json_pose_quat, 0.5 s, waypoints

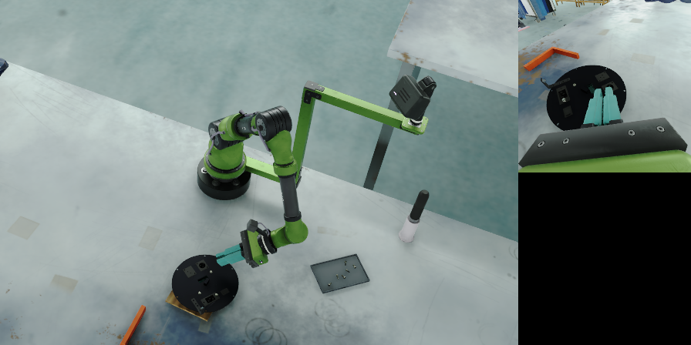R 323 135 833, 44 -76 -48, -83 -55 10, 6. Camera 1297 494 2383, -64 -19 -75, -37 92 9
{"arm": {"position": [0.323, 0.135, 0.833], "rotation": [0.281, 0.769, -0.384, 0.426], "gripper": 0.006}}

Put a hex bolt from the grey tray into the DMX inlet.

{"arm": {"position": [0.337, 0.102, 0.818], "rotation": [0.284, 0.716, -0.412, 0.487]}}
